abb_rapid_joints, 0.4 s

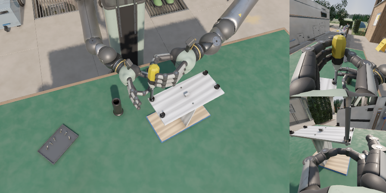R joints -27 -6 3 112 -35 -6 85, 489 -64 948, 85 50 -13, 51 -86 -1, 0, tips 0 -8 128, 23 78 145, 0 4 130, -23 77 145. L joints 51 45 -83 107 4 15 147, 524 -68 1110, 26 -97 0, -97 -26 0, 27, tips 0 24 144, 23 -21 146, 0 -20 146, -23 -20 147. Torso joints 842. Base. Camera 863 -233 1634, -46 18 -87, 33 94 2
T_ROB_R: MoveAbsJ [-26.5,-5.8,2.6,112.3,-34.6,-6.1,84.5], vmax, fine, tool0;
T_ROB_R: g_MoveTo 0.0;
T_ROB_R: Set_thumb [0.0,-8.4,128.4];
T_ROB_R: Set_index [23.0,77.6,145.1];
T_ROB_R: Set_middle [0.0,4.3,130.3];
T_ROB_R: Set_ring [-23.0,77.1,145.3];
T_ROB_L: MoveAbsJ [51.3,44.7,-83.0,107.2,3.9,15.3,146.8], vmax, fine, tool0;
T_ROB_L: g_MoveTo 26.7;
T_ROB_L: Set_thumb [0.0,24.0,144.5];
T_ROB_L: Set_index [23.0,-20.6,146.3];
T_ROB_L: Set_middle [0.0,-20.4,146.4];
T_ROB_L: Set_ring [-23.0,-20.2,146.8];
Set_torso [841.9];
Set_base [0.0,0.0,0.0];

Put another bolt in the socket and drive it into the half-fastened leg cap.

T_ROB_R: Set_thumb [0.0,-4.4,126.2];
T_ROB_R: Set_index [23.0,77.9,145.4];
T_ROB_R: Set_middle [0.0,-3.4,125.0];
T_ROB_R: Set_ring [-23.0,77.7,145.3];
T_ROB_L: MoveAbsJ [51.4,44.9,-82.8,107.7,3.7,14.9,147.0], vmax, fine, tool0;
T_ROB_L: g_MoveTo 12.1;
T_ROB_L: Set_thumb [0.0,0.0,135.4];
T_ROB_L: Set_index [23.0,-7.5,142.2];
T_ROB_L: Set_middle [0.0,-6.4,141.4];
T_ROB_L: Set_ring [-23.0,-4.8,141.7];
